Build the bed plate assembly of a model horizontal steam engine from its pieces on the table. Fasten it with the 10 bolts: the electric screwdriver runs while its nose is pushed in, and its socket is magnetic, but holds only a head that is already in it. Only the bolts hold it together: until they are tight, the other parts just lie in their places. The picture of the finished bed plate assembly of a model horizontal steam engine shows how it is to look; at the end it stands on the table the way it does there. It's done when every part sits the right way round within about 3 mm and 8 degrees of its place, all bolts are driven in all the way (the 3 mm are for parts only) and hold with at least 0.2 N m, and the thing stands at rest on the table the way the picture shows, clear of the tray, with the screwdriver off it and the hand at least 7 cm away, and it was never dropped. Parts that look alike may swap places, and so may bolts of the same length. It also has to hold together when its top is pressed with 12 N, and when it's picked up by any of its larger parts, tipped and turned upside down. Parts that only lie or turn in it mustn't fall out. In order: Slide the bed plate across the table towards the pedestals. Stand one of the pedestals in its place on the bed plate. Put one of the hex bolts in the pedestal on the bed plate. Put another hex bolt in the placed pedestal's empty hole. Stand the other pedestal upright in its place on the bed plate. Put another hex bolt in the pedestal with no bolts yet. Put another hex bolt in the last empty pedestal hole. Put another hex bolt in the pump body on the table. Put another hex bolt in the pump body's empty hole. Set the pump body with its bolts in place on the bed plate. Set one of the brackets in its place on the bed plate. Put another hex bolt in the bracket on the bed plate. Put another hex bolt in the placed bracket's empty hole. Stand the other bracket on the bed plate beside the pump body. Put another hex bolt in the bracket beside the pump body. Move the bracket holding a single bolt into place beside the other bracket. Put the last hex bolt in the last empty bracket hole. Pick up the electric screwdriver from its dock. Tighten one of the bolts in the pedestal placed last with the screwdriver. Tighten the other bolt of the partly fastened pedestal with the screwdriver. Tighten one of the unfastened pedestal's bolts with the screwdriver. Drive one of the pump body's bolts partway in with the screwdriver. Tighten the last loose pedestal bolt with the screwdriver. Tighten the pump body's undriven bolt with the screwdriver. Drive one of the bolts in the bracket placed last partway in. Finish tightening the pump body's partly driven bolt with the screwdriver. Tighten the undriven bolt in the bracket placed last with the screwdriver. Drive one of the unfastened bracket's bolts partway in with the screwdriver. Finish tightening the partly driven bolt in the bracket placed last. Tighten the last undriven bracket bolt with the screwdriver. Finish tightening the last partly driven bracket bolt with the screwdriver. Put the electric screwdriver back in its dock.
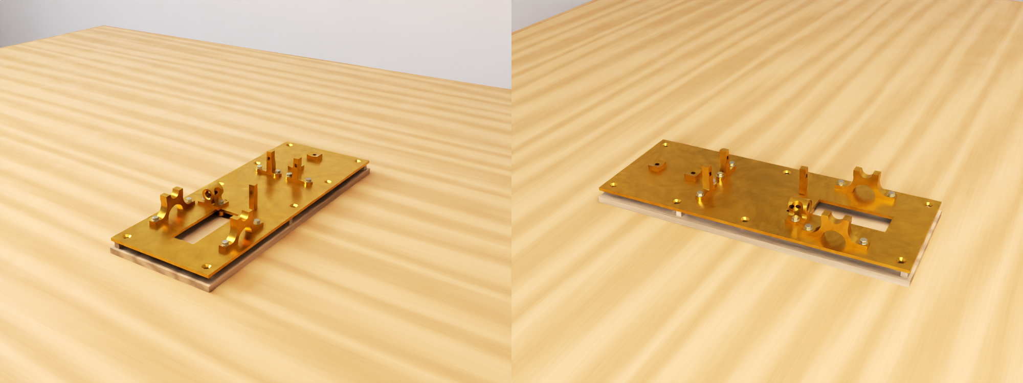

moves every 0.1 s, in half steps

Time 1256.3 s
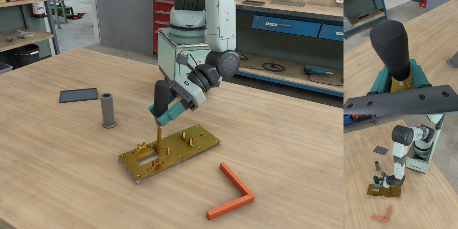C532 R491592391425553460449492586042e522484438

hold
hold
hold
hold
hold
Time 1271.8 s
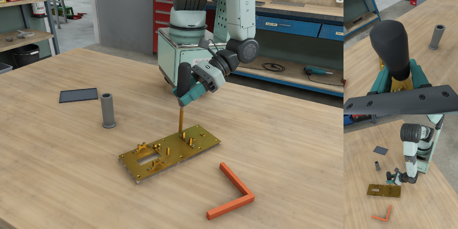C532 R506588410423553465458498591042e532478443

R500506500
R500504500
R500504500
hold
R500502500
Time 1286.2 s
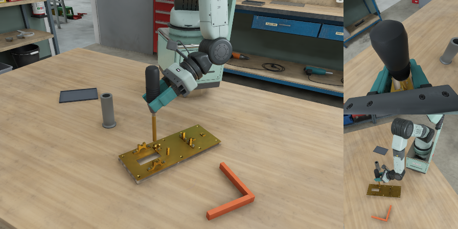C532 R486586398425554463458504591042e517477442

R500506500
R500506500
R500504500
R500504500
R500504500
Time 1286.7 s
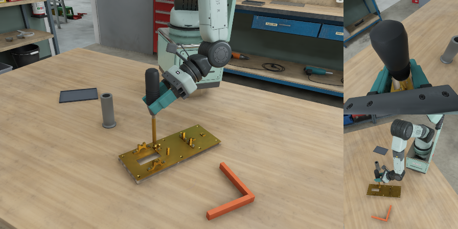C532 R486588398425554463458504591042e517479441

hold
R500502500
R501502498
hold
R501500498
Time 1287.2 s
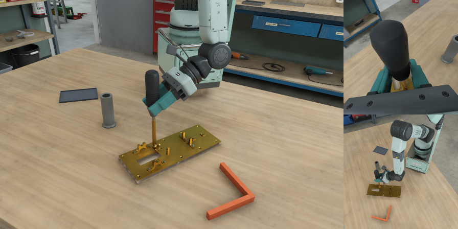C532 R486589398425554463458504591042e517479440

R500502500
R502502501
R502504501
R502506501
R500508500
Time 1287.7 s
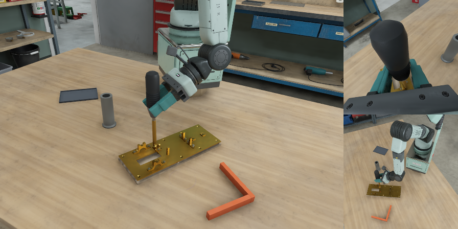C532 R486590398425554463458504591042e518480440

R500508500
R500506500
hold
R499506502
hold
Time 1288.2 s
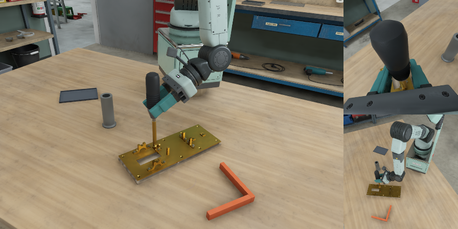C532 R486591398425554463458504591042e518481439

hold
hold
hold
R499506502
hold
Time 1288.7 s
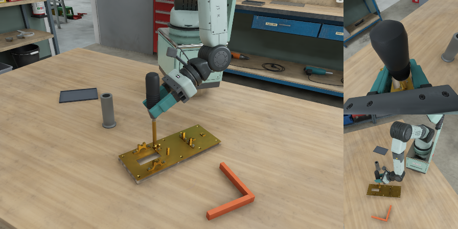C532 R486591398425554462458505591042e518481439

hold
hold
R500506500
hold
R499506502
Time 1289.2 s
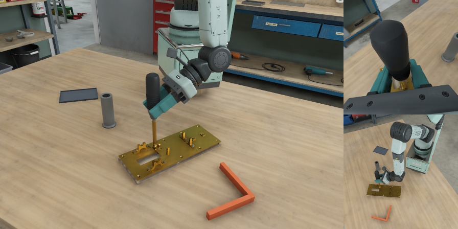C532 R486591398425554463458504591042e518481439

hold
R499506502
hold
hold
R499506502
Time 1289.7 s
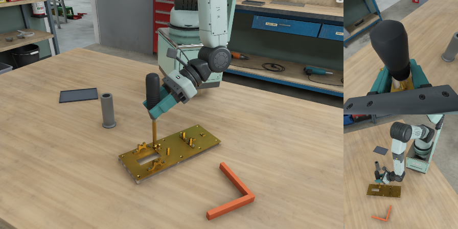C532 R486591398425554462458504591042e518481439

hold
hold
R499506502
R499508502
hold
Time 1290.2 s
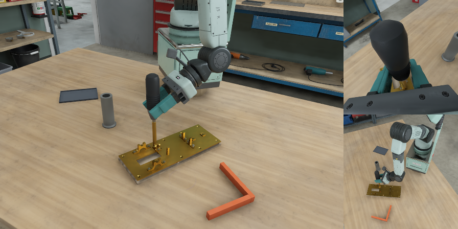C532 R486592398425554462458505591042e518482439

hold
hold
hold
hold
R499506502
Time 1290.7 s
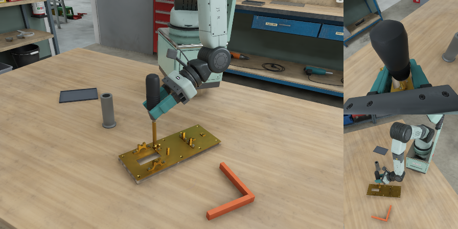C532 R486592398425554462457504590042e518482439

R499508502
hold
hold
hold
hold
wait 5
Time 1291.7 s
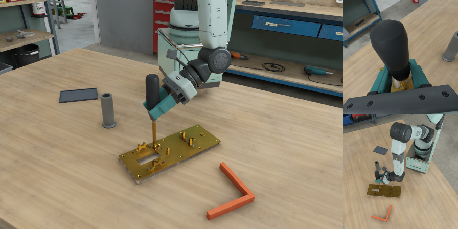C532 R486592398425554462458504591042e518482439

hold
hold
hold
hold
hold
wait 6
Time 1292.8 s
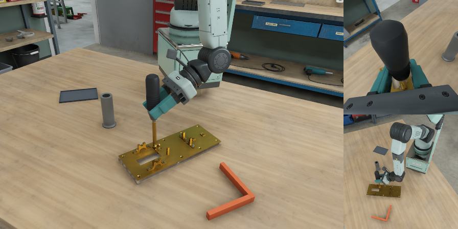C532 R486592398425554462458504591042e518482439

hold
hold
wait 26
R499498502
R499490502
R500478500
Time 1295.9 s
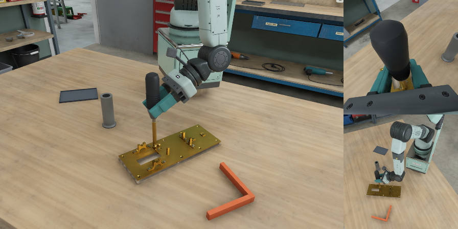C532 R486591398425554462458505591042e518481439

R502464501
R513454503502498501500
R525454505500496503500
R545460509502494504500
R563468511503490503500
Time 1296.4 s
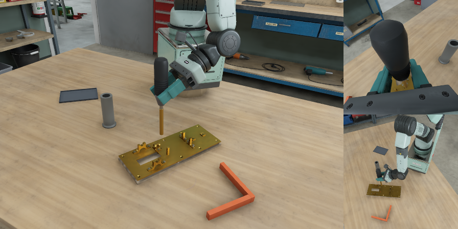C532 R493580399425553461455502589042e520473446

R574482515503488503500
R574496515503488503500
R567506514503490503500
R551510511503492503500
R530514507502494501500
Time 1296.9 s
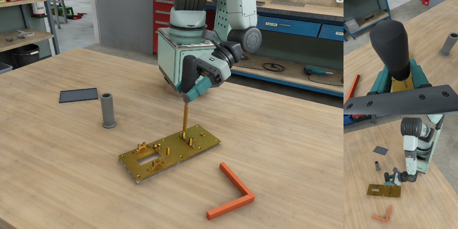C532 R510580403428553455446499584042e529472447

R513514503
R504514501
R503510500
R500508500
R500506500
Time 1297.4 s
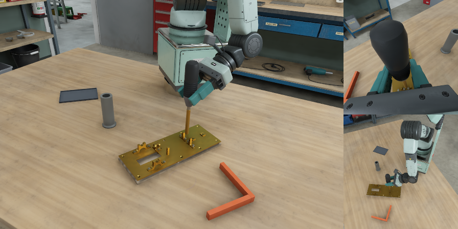C532 R511584403429553455446499584042e531475445

hold
hold
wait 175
R499498502500502503500
R499498502500506503500
R499498502500510500500
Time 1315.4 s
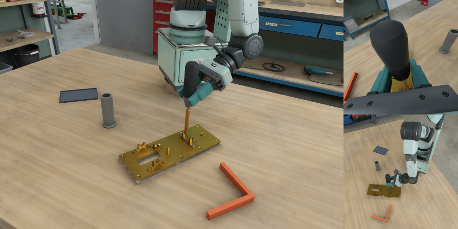C532 R511584403427552456447498585042e531476444

R499498502498516499500
R497500503500520500500
R497500503500520500500
R497500503500518500500
R497498503500514500500
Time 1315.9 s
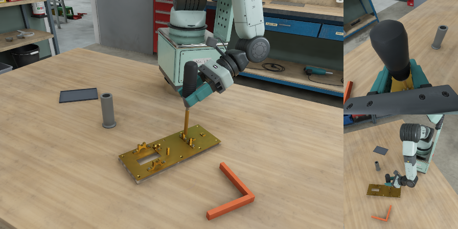C532 R510584404421553470463499593042e531478443

R499498502500510500500
hold
hold
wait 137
R500498503
R502498507
